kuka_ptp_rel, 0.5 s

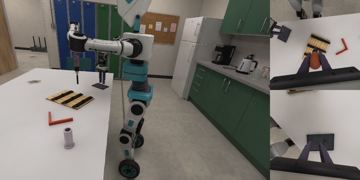R joints 88 33 -116 110 -102 66 20, 386 -132 60, 1 0 -100, 87 -49 1, 36. L joints 93 39 -78 99 94 -103 79, 463 178 296, 0 0 -100, -31 95 0, 35. Torso joints 402. Base. Camera -101 1124 578, 11 -91 -40, -98 -16 11

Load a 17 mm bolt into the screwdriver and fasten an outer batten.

R: PTP_REL {A1 -1.14, A2 -1.73, A3 -2.01, A4 -0.85, A5 -1.26, A6 -2.23, A7 -22.00}
R: GRIP(9.8)
L: PTP_REL {A1 0.27, A2 -8.34, A3 -1.63, A4 2.51, A5 0.73, A6 2.17, A7 3.47}
L: GRIP(25.2)
SET_torso({t1 9.0})
